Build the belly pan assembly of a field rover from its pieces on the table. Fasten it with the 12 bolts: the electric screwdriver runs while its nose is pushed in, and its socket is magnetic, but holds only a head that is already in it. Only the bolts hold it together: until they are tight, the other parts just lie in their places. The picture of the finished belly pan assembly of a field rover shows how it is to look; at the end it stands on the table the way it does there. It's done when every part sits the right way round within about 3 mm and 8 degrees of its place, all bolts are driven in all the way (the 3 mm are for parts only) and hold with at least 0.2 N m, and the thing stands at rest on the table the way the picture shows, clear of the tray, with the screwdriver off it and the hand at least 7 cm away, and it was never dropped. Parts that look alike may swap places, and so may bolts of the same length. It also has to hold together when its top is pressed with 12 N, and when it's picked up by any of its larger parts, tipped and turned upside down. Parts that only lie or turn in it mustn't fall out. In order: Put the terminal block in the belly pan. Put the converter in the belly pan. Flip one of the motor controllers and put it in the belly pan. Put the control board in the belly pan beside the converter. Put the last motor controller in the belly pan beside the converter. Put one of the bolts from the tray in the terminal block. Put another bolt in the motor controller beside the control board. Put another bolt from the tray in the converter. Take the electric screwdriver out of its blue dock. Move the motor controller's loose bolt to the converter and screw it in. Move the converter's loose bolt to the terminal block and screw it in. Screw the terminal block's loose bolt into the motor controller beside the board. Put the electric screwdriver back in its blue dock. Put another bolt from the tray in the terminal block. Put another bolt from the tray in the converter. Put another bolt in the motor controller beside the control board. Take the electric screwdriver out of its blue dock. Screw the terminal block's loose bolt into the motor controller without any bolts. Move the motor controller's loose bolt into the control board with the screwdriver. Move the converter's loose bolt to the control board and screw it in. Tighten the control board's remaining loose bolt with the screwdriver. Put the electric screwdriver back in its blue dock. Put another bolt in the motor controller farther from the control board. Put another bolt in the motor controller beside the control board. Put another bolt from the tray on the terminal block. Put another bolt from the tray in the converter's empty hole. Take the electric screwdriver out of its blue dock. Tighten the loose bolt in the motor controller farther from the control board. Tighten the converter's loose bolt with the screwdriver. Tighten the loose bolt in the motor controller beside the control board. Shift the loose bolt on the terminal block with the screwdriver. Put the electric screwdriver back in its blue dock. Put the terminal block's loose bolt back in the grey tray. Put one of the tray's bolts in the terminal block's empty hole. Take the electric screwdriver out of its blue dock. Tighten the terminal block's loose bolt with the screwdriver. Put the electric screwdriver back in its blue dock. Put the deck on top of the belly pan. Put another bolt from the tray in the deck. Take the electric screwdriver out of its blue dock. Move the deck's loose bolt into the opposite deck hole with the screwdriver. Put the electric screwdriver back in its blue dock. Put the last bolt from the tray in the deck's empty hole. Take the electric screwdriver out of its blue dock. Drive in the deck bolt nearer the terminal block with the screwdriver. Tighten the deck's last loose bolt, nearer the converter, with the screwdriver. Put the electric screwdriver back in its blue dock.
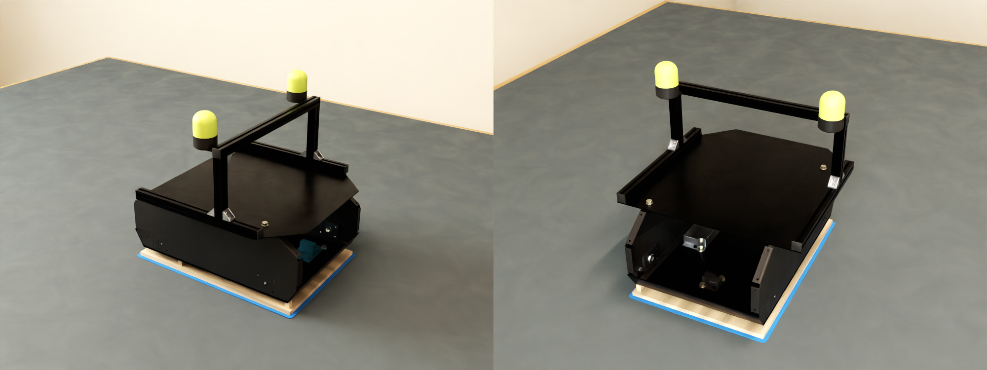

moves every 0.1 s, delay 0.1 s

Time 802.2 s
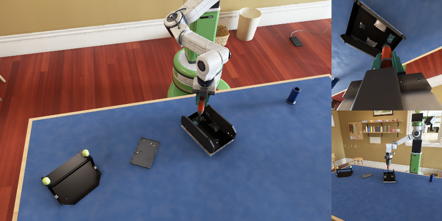C548 R544722457499600500401499516030e516670538

hold
hold
hold
hold
hold
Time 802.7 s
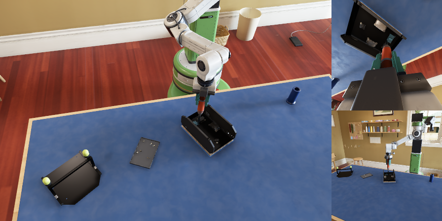C548 R544722457499600500401499516030e516670538

hold
hold
hold
hold
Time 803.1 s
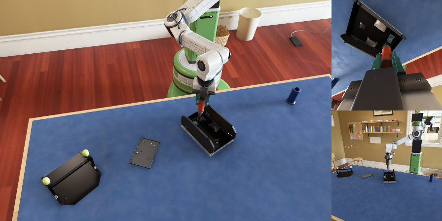C548 R544722457499600500401499516030e516670538

hold
hold
hold
hold
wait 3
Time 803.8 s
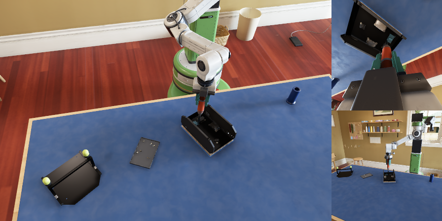C548 R544722457499600500401499516030e516670538

hold
hold
hold
hold
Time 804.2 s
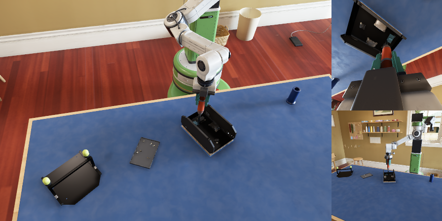C548 R544722457499600500401499516030e516670538

hold
hold
hold
hold
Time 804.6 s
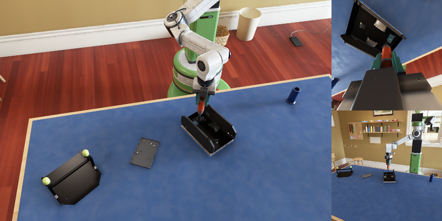C548 R544722457499600500401499516030e516670538

hold
hold
hold
hold
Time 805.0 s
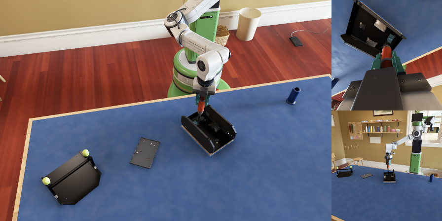C548 R544722457499600500401499516030e516670538

hold
hold
hold
hold
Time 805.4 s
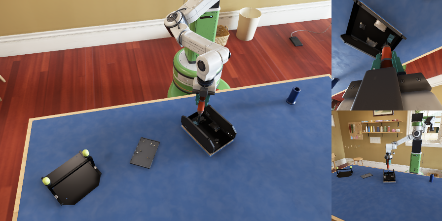C548 R544722457499600500401499516030e516670538

hold
hold
hold
hold
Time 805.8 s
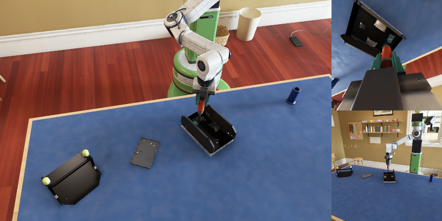C548 R544722457499600500401499516030e516670538

hold
hold
hold
hold
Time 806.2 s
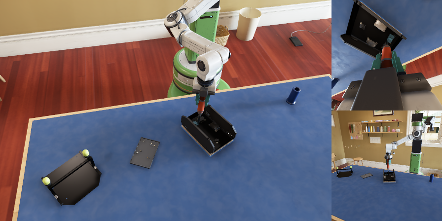C548 R544722457499600500401499516030e516670538

hold
hold
hold
hold
R501497500
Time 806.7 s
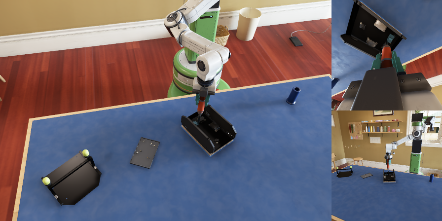C548 R544722457499600500401499516030e516670538

R501493500
R500487500
R500484501
R498486507499500498500
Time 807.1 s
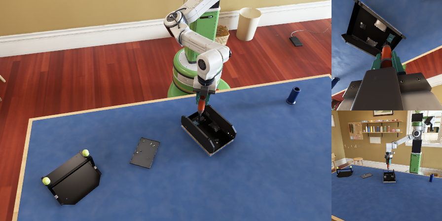C548 R544719457499600500401499516030e515670538

R494488515499500496500e490499517
R492492519498500495500
R493497518498500495500
R496500512
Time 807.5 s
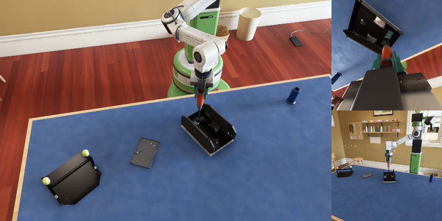C548 R542715463504600498401504516030e512670544

R498500505
hold
hold
hold
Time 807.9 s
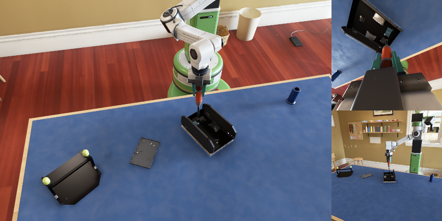C548 R541715466506600497401507516030e511671548

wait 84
R496501498
R486506493502500502500
R483510490502499503500
R492511494502499503500
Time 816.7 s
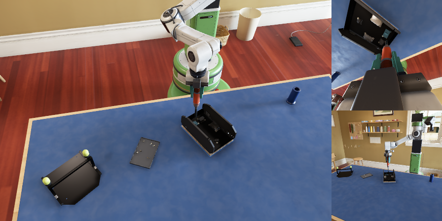C548 R537718463504600499401504515030e512670546

R501510498501500503500e502500496
R504509499500500503500
R503507500500500502500
R501504500
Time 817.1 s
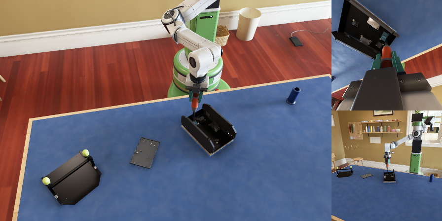C548 R537722462500600500401500515030e512671544

R500502500
hold
R500500500
hold
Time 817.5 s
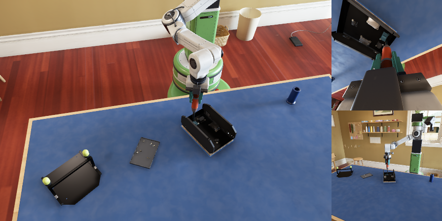C548 R538723462500600500401500515030e513671544

hold
hold
hold
hold
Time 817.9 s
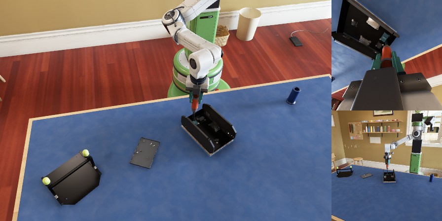C548 R538723462500600501401500515030e513671544

hold
hold
hold
hold
hold
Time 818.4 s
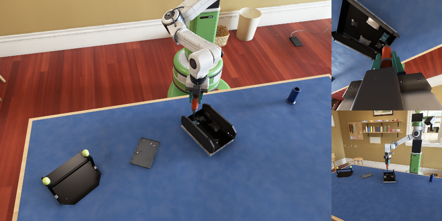C548 R538723462500600500401500515030e513671544

hold
hold
hold
hold
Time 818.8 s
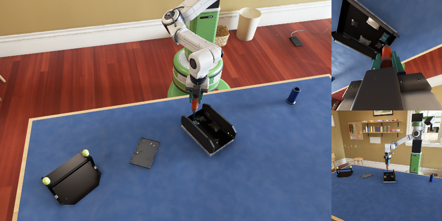C548 R538723462500600500401500515030e513671544

hold
hold
R500498501
R499494501500500499500
R500491503499500498500
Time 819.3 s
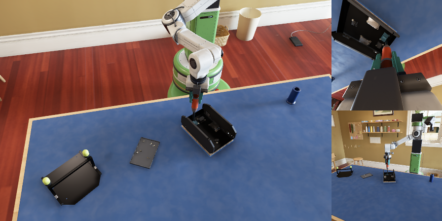C548 R538722463501600500401501515030e513671544

R504490505499500497500
R508492508499500497500
R509495508499500497500
R507499507499500497500
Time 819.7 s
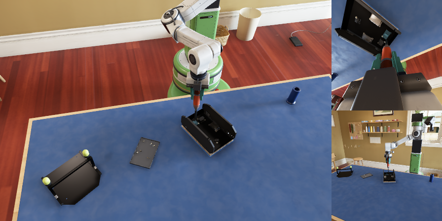C548 R540720465505600499401505515030e512672548

R504502503
R502503501
R501502500
R501501501
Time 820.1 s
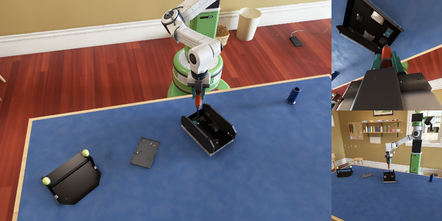C548 R541721466507600498401507515030e512674549

hold
R500500500
R499500499
hold
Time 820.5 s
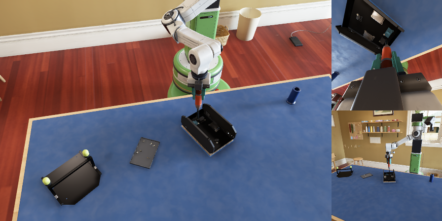C548 R541721466507600498401507515030e513674549

R499499501
R499499501
hold
R500500500
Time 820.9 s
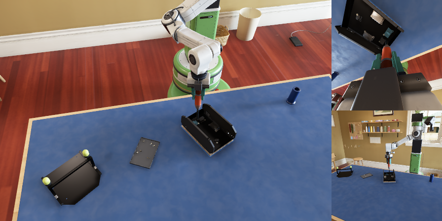C548 R541722466507600498401507515030e513674549

hold
hold
hold
hold
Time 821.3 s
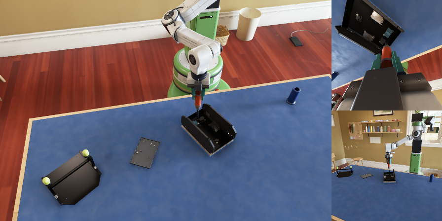C548 R541722466507600498401507515030e513674549

hold
hold
hold
hold
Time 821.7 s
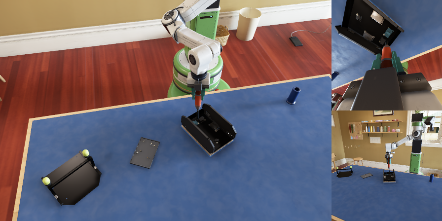C548 R541722466507600498401507515030e513674549

hold
hold
R496500502499500498500e497499506
R491500505496500494500
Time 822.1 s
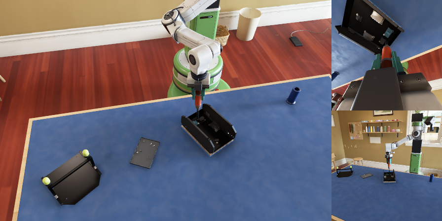C548 R541722466508600498401508515030e512674550

R488501506495500491500
R488502505496500491500
R489502505496500492500
R488503505496500492500
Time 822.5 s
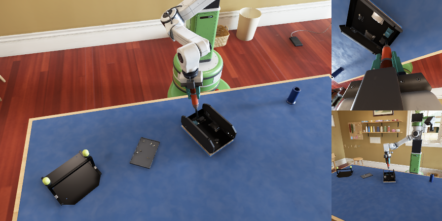C548 R536723469522597491404523514030e511677558

R488504505496500491500
R488505505496501491500
R488505505496501491500
R489505505496500491500
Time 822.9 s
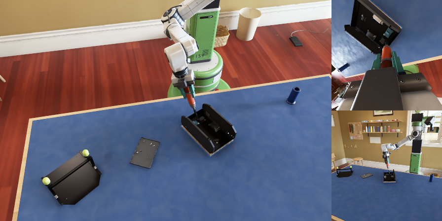C548 R530724471536592486408537513030e512680565

R490505504496500492500
R491505504496500492500
R492505504496500493500e501503509
R493504503497501494500
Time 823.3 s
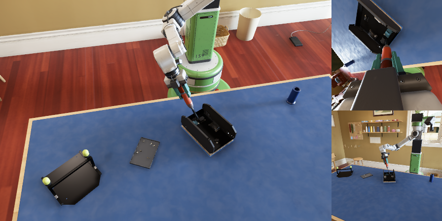C548 R527727473546587481413549510030e513682568

R495503502498501495500
R496503501498500496500
R497502501498500497500
R499501500
